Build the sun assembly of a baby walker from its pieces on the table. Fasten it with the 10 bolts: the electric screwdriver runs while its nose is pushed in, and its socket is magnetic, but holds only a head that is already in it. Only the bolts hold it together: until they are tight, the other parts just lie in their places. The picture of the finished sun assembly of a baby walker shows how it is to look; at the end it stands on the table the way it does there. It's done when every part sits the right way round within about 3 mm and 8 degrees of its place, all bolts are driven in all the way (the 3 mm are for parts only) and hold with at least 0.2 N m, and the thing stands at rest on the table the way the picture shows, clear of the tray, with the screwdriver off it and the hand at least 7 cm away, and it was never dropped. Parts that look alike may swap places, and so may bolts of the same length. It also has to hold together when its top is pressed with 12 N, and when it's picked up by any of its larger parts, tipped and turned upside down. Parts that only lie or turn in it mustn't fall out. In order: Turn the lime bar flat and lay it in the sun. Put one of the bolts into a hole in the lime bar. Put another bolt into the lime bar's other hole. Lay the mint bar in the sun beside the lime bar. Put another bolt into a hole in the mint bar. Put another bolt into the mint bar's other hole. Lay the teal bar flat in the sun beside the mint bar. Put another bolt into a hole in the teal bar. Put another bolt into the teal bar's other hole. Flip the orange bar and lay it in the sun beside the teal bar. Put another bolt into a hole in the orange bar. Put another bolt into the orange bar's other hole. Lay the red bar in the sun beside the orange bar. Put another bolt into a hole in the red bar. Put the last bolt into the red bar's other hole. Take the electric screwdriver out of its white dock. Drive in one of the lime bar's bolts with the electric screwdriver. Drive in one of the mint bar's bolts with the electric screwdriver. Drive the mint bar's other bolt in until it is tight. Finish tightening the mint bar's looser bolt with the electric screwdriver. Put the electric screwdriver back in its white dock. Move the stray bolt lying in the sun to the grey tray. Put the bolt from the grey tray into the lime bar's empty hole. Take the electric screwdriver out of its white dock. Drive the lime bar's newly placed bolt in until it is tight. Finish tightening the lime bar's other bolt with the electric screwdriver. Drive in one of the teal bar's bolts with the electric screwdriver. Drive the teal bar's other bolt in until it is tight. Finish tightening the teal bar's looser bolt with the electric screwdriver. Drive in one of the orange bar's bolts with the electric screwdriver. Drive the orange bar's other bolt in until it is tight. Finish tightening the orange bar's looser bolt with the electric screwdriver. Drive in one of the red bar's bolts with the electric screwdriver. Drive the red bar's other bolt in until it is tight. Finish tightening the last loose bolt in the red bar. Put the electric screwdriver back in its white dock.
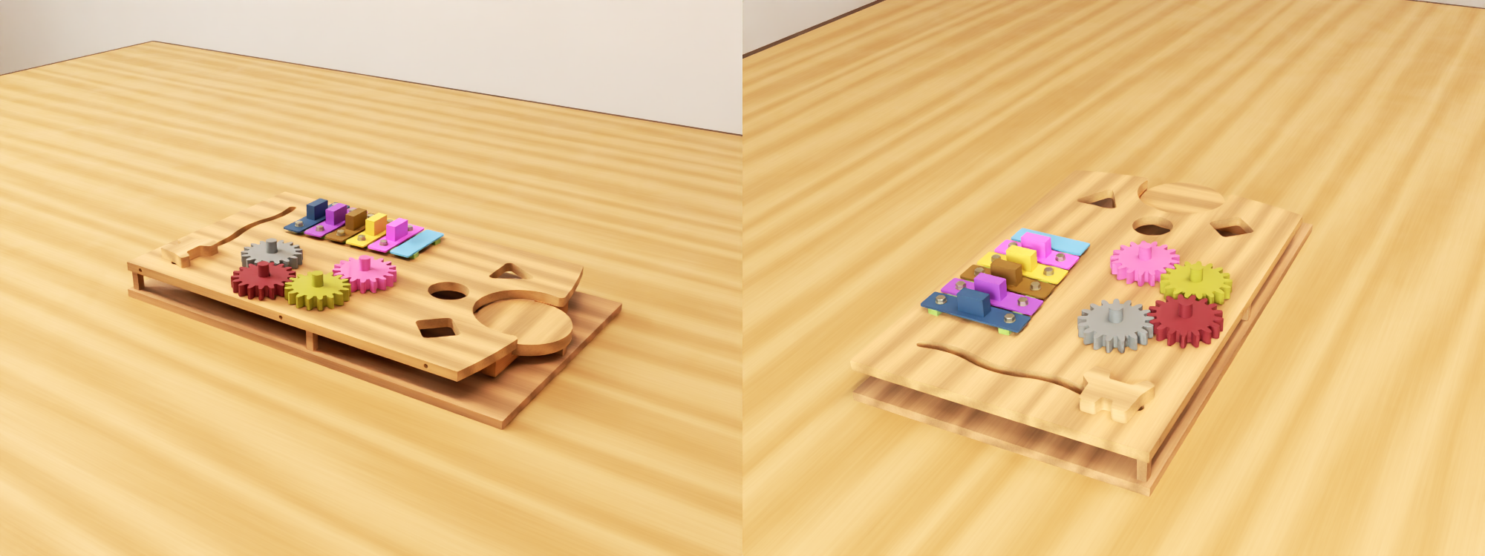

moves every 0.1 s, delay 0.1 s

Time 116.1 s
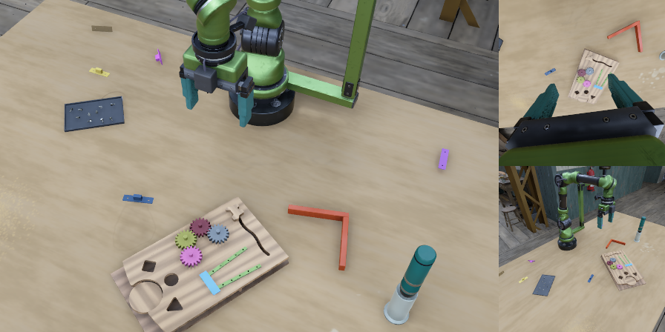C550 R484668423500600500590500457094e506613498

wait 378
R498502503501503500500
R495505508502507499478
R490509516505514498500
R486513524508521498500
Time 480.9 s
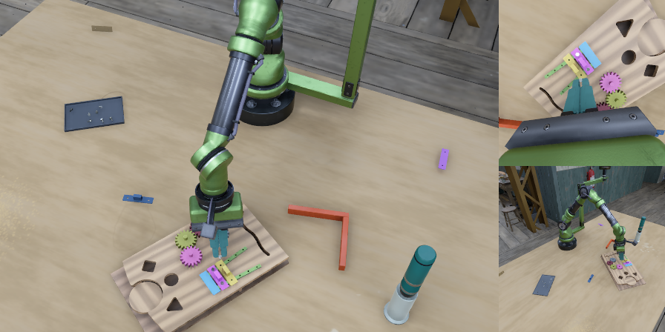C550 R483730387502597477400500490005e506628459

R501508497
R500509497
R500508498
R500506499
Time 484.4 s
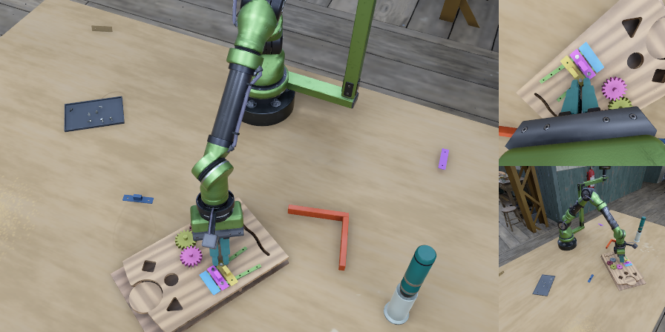C550 R483735386502597477401500489010e506631456

hold
hold
hold
hold
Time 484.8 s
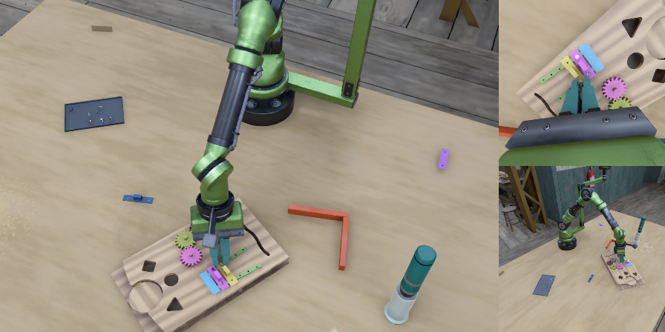C550 R483735386502597477401500489010e506631456

hold
hold
hold
hold
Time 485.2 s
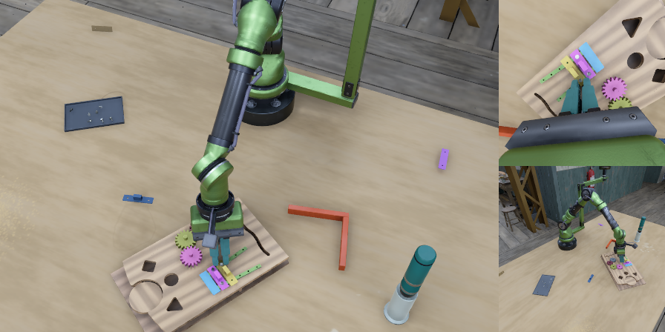C550 R483735386502597477401500489010e506631456

hold
hold
hold
hold
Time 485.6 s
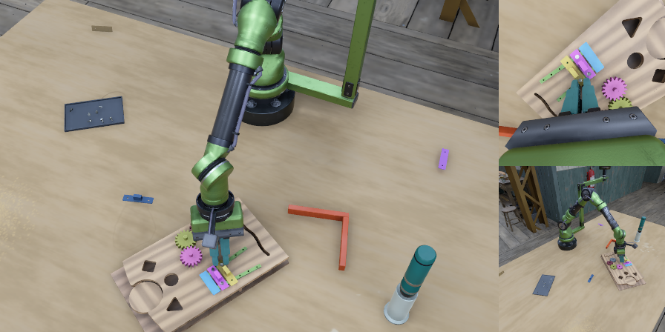C550 R483735386502597477401500489010e506631456

hold
hold
hold
hold
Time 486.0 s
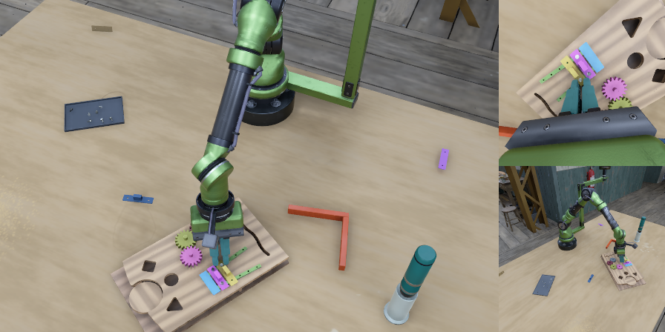C550 R483735386502597477401500489010e506631456

hold
hold
hold
hold
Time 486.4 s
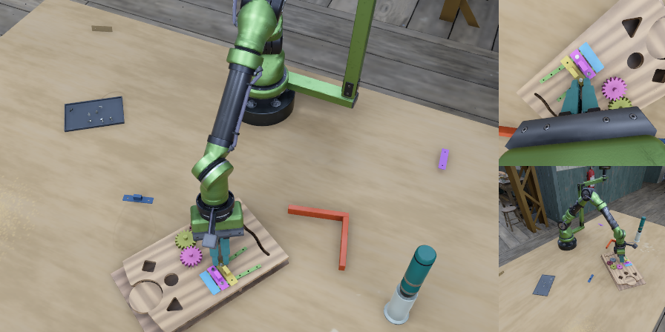C550 R483735386502597477401500489010e506631456

hold
hold
hold
hold
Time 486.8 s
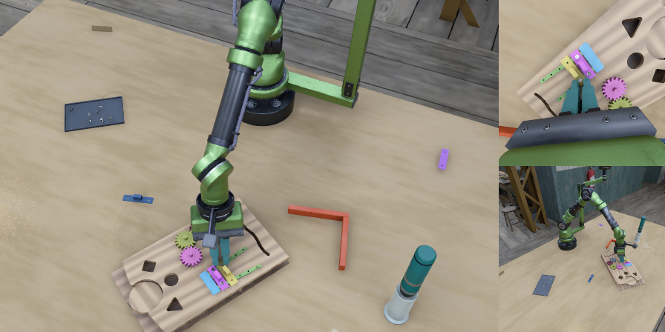C550 R484735386502597477401500489010e506631456

hold
hold
hold
hold
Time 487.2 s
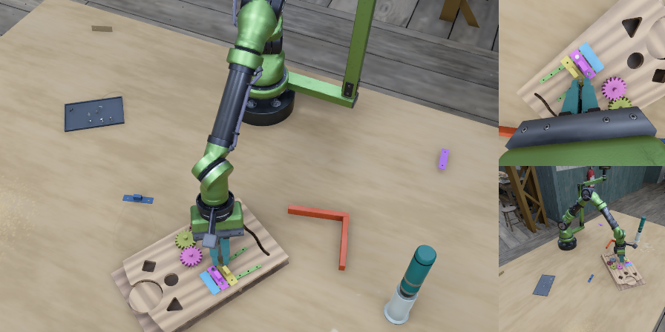C550 R483735386502597477401500489010e506631456

hold
hold
hold
hold
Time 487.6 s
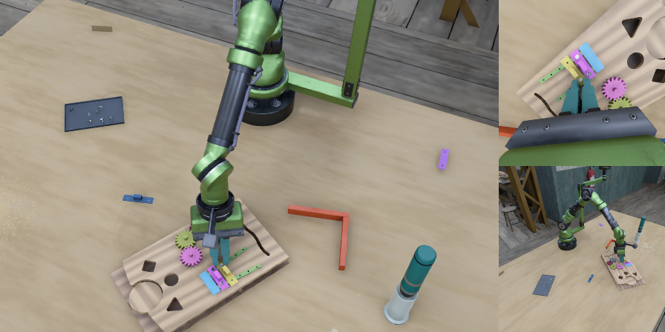C550 R484735386502597477401500489010e506631456

hold
hold
hold
hold
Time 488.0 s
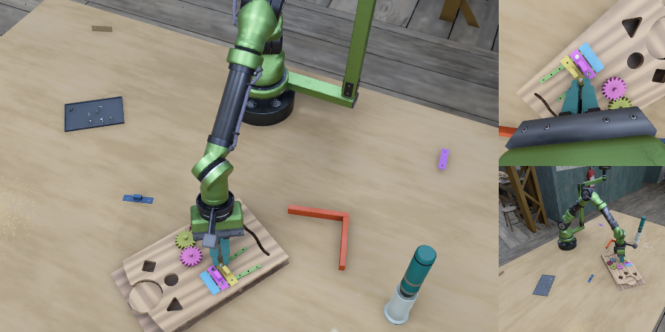C550 R483735386502597477401500489010e506631456

hold
hold
hold
hold
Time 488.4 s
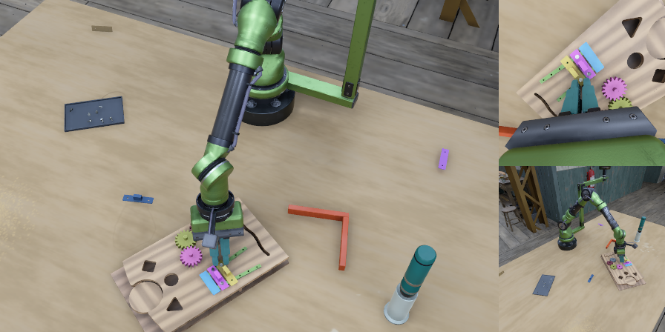C550 R483735386502597477401500489010e506631456

hold
hold
hold
hold
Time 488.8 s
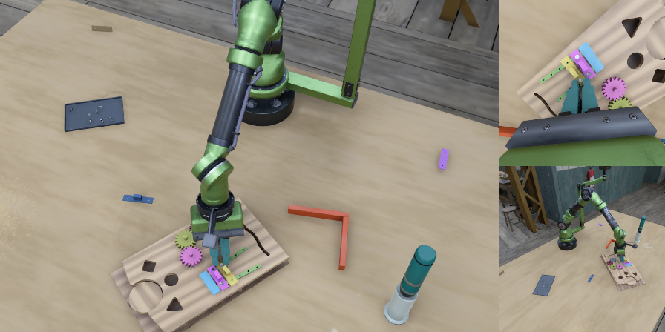C550 R484735386502597477401500489010e506631456

hold
hold
hold
hold
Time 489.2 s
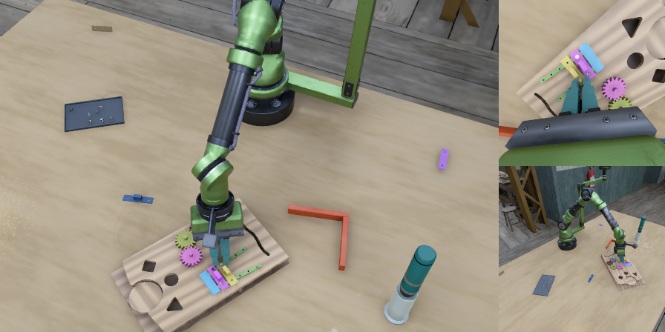C550 R483735386502597477401500489010e506631456

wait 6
R500495500
R500488501500501499503
R494486508503506497500
R486488518507512493500
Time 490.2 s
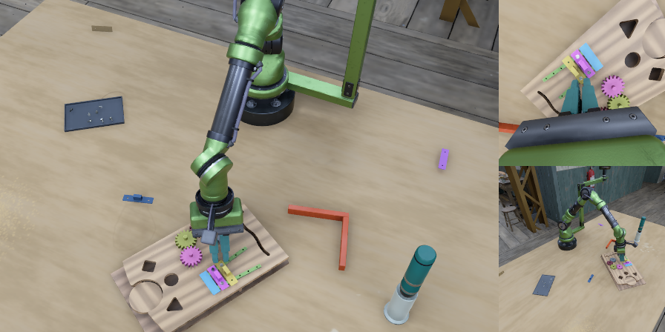C550 R483732387503597477400501491010e506630457

R479492527509519488500
R475496533512524485500
R474499537513527483500
R475499538513527483500
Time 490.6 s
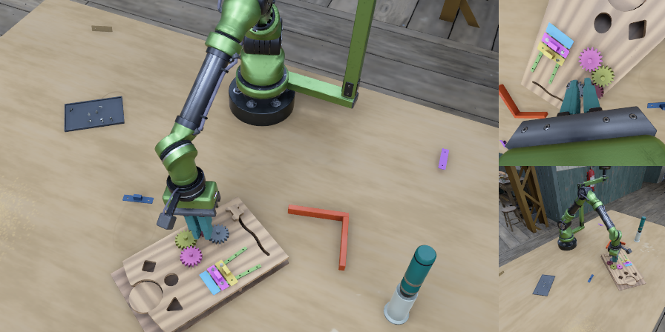C550 R474729400517598489405519524013e501629459

R474499538512527483500
R473499538512528483500
R472500538512529483500
R472501538511529484500e469507505
